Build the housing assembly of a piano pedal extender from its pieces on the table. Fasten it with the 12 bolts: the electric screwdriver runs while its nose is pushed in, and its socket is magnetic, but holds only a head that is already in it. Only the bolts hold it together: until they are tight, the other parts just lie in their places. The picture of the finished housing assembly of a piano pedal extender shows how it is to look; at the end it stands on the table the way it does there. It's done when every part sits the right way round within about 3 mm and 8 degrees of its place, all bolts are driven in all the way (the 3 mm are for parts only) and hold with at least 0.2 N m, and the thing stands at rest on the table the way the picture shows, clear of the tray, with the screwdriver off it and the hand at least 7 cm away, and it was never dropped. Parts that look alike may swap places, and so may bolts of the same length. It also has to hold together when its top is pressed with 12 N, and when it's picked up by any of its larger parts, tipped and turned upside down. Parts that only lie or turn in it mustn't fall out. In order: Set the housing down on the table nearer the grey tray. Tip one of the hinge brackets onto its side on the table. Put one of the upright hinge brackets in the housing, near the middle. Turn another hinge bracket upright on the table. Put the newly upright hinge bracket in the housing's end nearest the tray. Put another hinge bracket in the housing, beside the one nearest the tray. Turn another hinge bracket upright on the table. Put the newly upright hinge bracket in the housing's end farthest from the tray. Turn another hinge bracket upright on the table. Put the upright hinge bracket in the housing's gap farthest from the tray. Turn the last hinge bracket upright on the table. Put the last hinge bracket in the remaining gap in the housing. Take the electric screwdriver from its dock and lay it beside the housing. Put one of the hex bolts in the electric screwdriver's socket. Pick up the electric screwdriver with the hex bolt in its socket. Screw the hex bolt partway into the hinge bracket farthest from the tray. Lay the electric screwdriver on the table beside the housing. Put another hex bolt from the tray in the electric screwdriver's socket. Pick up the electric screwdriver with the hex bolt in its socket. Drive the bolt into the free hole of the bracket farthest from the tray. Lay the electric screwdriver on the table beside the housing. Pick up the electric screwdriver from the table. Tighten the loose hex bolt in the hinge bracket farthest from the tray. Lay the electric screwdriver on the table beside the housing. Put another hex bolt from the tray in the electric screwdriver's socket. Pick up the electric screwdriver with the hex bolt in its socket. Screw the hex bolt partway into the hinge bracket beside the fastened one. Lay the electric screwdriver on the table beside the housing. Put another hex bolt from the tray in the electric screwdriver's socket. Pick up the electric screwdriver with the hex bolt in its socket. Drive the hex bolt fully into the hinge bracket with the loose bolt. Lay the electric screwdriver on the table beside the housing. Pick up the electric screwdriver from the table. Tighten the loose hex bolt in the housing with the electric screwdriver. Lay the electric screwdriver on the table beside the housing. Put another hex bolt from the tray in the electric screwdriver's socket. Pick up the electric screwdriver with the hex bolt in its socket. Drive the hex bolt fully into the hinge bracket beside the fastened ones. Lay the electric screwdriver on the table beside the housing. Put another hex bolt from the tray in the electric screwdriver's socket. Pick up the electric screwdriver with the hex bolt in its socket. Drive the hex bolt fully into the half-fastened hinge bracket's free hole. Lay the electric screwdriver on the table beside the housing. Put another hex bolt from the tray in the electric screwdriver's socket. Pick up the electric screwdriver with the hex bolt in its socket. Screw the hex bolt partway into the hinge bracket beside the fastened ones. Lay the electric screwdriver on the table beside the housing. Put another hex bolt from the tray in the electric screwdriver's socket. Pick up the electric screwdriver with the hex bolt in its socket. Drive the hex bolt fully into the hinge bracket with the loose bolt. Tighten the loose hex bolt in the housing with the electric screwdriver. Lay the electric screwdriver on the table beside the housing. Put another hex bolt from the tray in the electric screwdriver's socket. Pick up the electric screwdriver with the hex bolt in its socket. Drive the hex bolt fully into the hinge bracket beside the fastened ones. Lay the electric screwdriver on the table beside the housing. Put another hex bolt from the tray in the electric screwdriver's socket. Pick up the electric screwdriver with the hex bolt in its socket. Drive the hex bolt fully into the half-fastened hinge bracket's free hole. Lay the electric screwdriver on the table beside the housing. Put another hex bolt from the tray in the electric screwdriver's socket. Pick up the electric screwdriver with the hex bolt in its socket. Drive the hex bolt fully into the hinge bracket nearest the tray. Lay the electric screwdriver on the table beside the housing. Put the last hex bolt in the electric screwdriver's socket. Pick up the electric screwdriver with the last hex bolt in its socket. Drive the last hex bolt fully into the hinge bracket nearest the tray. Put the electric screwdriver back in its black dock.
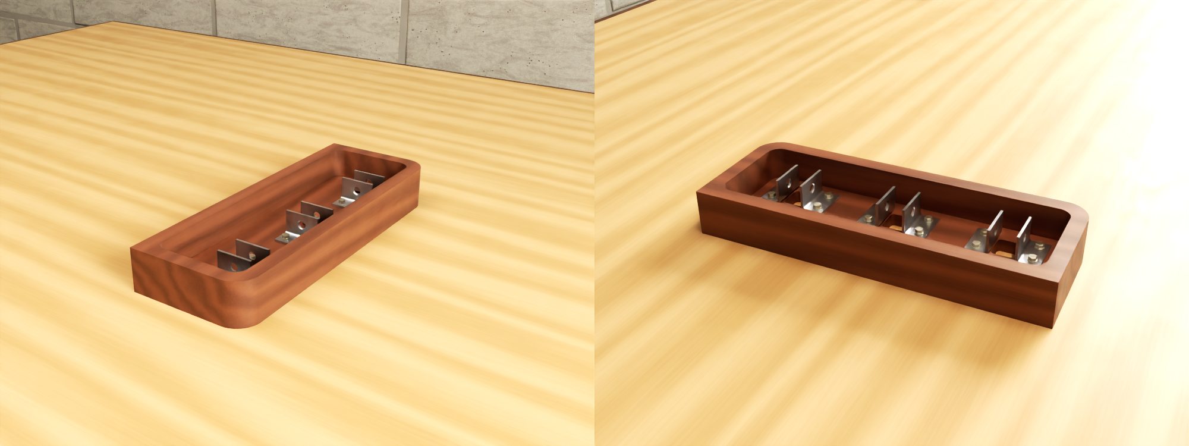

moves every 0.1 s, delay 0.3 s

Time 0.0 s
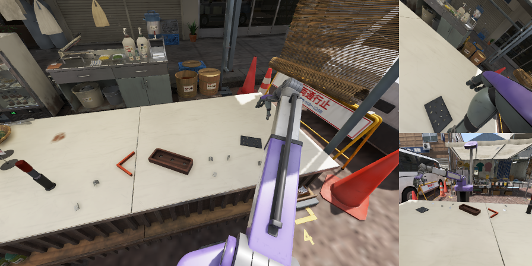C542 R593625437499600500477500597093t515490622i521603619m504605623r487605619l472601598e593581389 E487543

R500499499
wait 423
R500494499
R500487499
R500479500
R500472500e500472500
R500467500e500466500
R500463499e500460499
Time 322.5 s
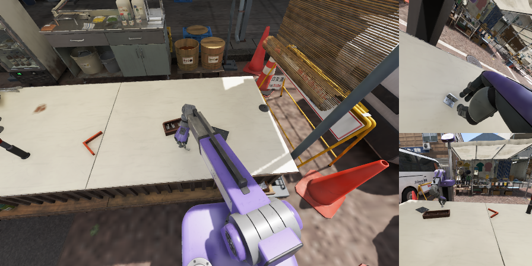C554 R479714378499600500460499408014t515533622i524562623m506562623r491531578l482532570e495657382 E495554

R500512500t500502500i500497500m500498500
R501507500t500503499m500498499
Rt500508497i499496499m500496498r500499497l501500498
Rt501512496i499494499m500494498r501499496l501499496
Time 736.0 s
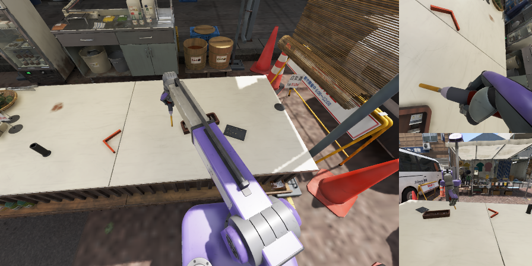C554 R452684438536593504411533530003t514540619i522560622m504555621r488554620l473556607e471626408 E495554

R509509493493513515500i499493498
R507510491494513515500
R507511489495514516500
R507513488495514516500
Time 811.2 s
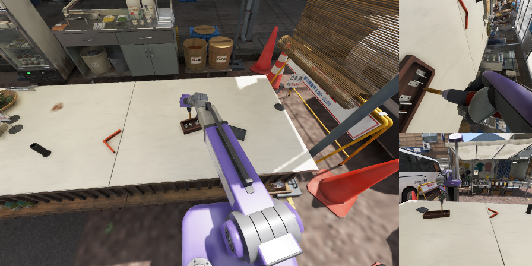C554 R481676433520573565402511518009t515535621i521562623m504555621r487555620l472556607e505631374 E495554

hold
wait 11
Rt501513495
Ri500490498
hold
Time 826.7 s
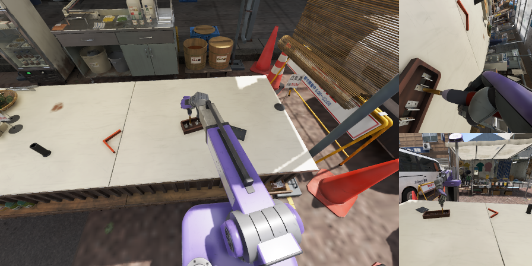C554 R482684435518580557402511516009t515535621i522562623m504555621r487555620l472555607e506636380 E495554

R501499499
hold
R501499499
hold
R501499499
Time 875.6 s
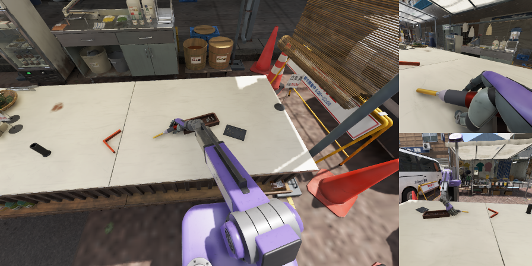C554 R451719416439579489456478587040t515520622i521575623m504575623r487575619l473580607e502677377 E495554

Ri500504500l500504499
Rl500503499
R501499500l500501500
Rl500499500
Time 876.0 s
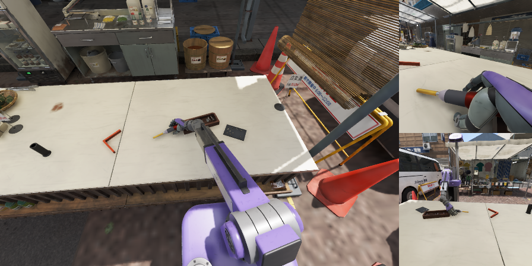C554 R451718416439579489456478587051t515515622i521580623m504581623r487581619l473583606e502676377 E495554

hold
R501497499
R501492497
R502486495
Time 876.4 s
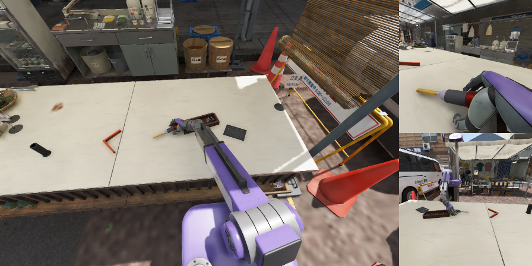C554 R451718416439579489456478587054t515513622i521582623m504582623r487582619l473585606e502676377 E495554

R504479493
R505473493
R504468496
R502470499
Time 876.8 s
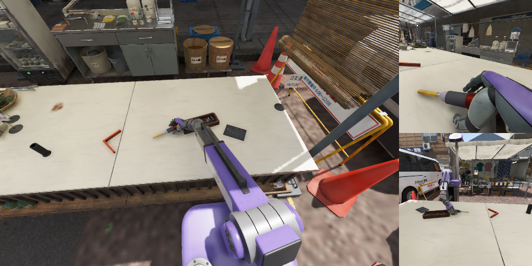C554 R451716415439579489456478587054t515513622i521582623m504582623r487582619l473584606e503674376 E495554

R501481500
hold
hold
hold
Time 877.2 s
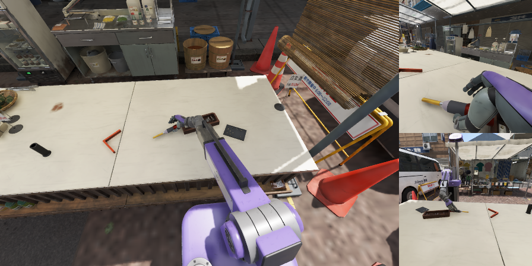C554 R452706414439579489456478587054t515513622i521582623m504582623r487582619l473584606e504665374 E495554

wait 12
Rt501498501i500502500m500498500
Rt500493501i498508499m500488498r500492499l500497501
Rt500485501i496516497m501472487r500477492l501486501
Rt500481500i495519496m502462473r502457474l505464492
Rt500483499m502469472r504459465l508455474
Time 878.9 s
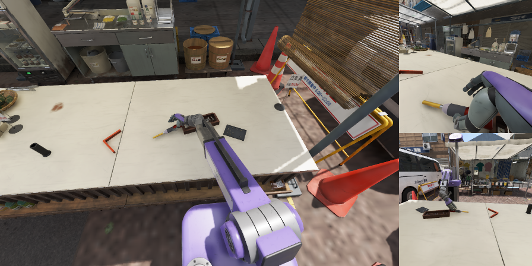C554 R452704414439579489456478587054t515513622i521582623m504582623r487582619l473584606e504664374 E495554

Rr503474472l508465465
Rm501494491l504482472
Rm500496493l502497487
Rm500497494r500498494l501499495
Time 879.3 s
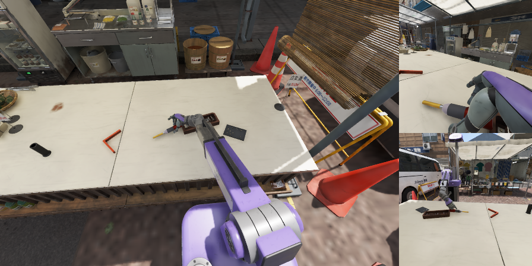C554 R452704414439579489456478587064t515494623i516601619m505544600r489542598l477550600e504664374 E495554

hold
Rl501499498
hold
R501498500t501502500i500499500
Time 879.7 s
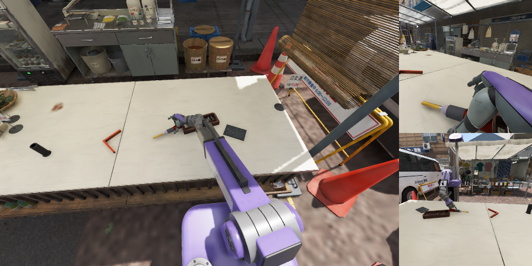C554 R452704414439579489456478587065t515490622i516603619m506537589r491533583l481533573e504664374 E495554

R508493500500501498500t500505500i499496501
R517488500501502495500t500509500i499493502
R531485501501505490500t500510500i500491502
R543486502502507486500t500510499i500491502
R552488504502509481500t500510493i500492499
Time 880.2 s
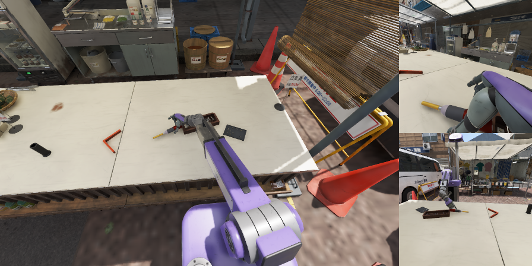C554 R453704414440579489456479587062t515492622i516602619m506536587r491531579l482532570e504663373 E495554

R556491505502511477500t500511488i500492493
R557495505501513474500t500509487i500491488
R557499505500513473500t501510490i501490485
R556504505499512474500t501510494i501490490
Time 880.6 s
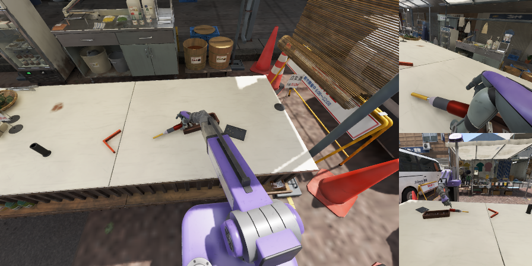C554 R467699415453588495460484590044t515505620i515591621m506536587r491531579l482532570e511654370 E495554

R555508504498511477500t502511496i502490495
R552510502499503483500t501511497i501490498
R551510501500492490500t501510498i501490499
R545509499500479495500t500509499i501490499
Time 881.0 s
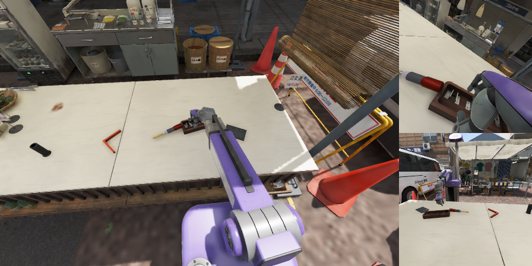C554 R489700417483599500472495596025t516517607i516579607m506536587r491531579l482532570e514646367 E495554

R538507498500469498500t500507500i501490499
R531504498500463499500t500505500i500495500
R528503497500461500500i500499500
R526503496500460500500t501500498i501494497m500499498r500499497l501500499
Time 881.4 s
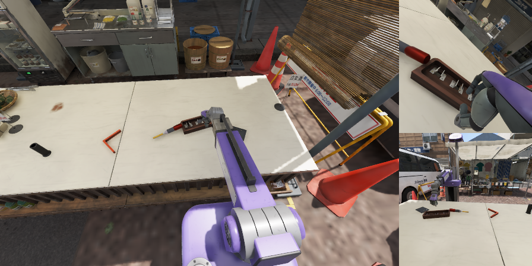C554 R509704417499600499465500594007t517529604i518567605m506536587r491531579l482532570e525647369 E495554

R525503496500460501500t502507495i503486492m500498496r501499496l501499496
R525503497499460501500t502513492i504482489m500498496r501499496
R526504498499460500500t499498502i499504502m500501502r500500501l500500502
R525506499499460500500t499496504i498510506l500501502
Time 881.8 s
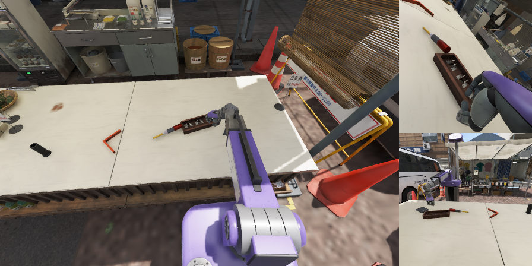C554 R520705416500600500425500566000t517534604i518561604m506536586r491531579l482532570e542649376 E495554

R525507499499460500500
R525507498499460500500t500499501i499504502l500501502
R526507497499461499500
R526508496499461499500r500500499
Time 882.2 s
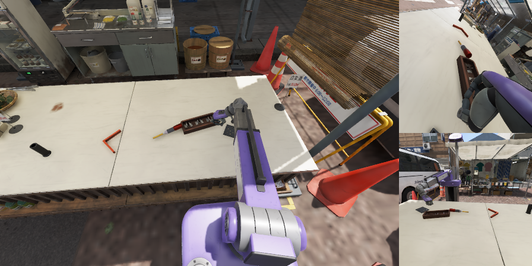C554 R529707416499600501402499520000t518537603i519556602m506536586r491531578l482532569e554651389 E495554

R527508497499460499500
R527509497499460499500
R528510497499461499500
R528512498499464499500
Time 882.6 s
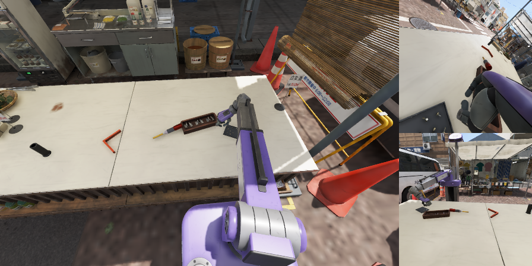C554 R538710415499600501405499469000t518536604i519560604m506536587r491531579l482532570e560654402 E495554

R527515499499467499500
R522517499499474499500
R515518499499482498500
R508513499499490498500
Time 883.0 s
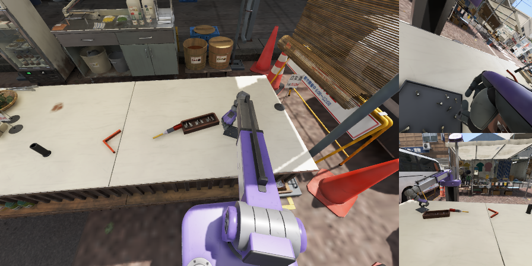C554 R549714414498600501432499427000t518536604i519560604m506536587r491531579l482532570e562658412 E495554

R503506499
hold
hold
hold
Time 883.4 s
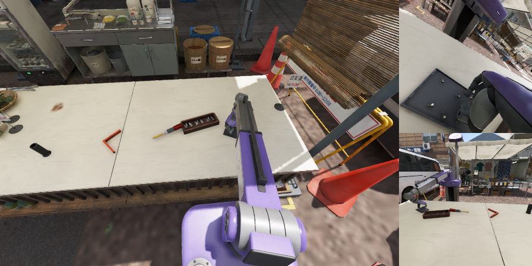C554 R555720414499600499454499411000t518536604i519560604m506536587r491531579l482532570e561664416 E495554

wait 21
R503500496
R506502492501500500500
R508503489
R508504490
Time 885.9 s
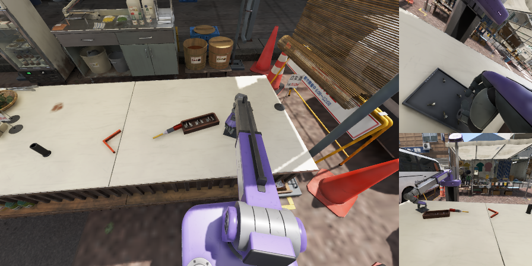C554 R555721414500600499454499411000t518536604i519560604m506536587r491531579l482532570e561664416 E495554

R505505493
R502506497
R500505499
R500504500
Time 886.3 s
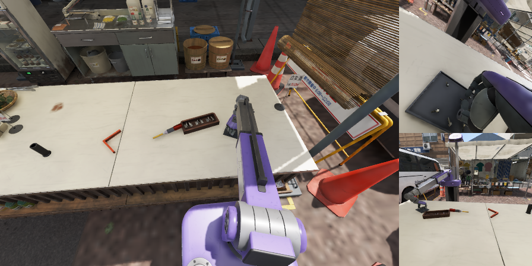C554 R558722411500600500454500411000t518536604i519560604m506536587r491531579l482532570e563665413 E495554

hold
hold
hold
hold
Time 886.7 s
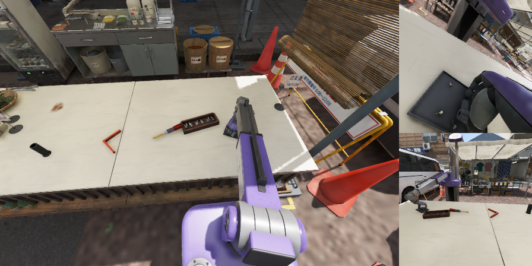C554 R558724410500600500454500411000t518536604i519560604m506536587r491531579l482532570e564667412 E495554

hold
hold
hold
hold
R500500499
R500501499
hold
Ri500501501
hold
hold
Ri499501502
hold
Ri499502502
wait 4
Ri499503502
Rt500502500i500500501
Rt500502499i500498499m500500499l501500500
Rt500505498i501496498m500499496r500499496l501499497
Rt500506497i501494497m500498496l501499496
Rm500498496r500499496l501499496
Rt501504498i501496498m500498496r500499496l501499496
